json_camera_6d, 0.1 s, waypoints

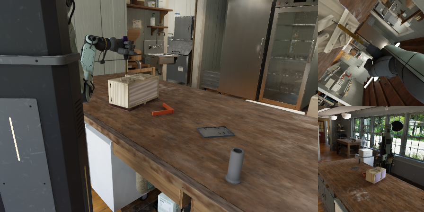R -125 -331 1238, 99 9 -10, 13 -27 95, 0, tips 44 76 123, 27 49 78, 7 48 78, -14 45 71. Base. Camera 425, 2 -95 -32
{"arm": {"position": [-0.125, -0.331, 1.238], "rotation": [-0.062, 0.958, 0.279, 0.126, -0.270, 0.955], "gripper": 0.000, "thumb": [0.044, 0.076, 0.123], "index": [0.027, 0.049, 0.078], "middle": [0.007, 0.048, 0.078], "ring": [-0.014, 0.045, 0.071]}, "base": [0.000, 0.000, 0.000]}

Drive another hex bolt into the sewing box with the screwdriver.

{"arm": {"position": [-0.125, -0.331, 1.238], "rotation": [-0.068, 0.961, 0.267, 0.124, -0.258, 0.958], "gripper": 0.000, "thumb": [0.043, 0.079, 0.121], "index": [0.028, 0.056, 0.070], "middle": [0.007, 0.056, 0.072], "ring": [-0.013, 0.049, 0.068]}, "base": [0.000, 0.000, 0.000]}
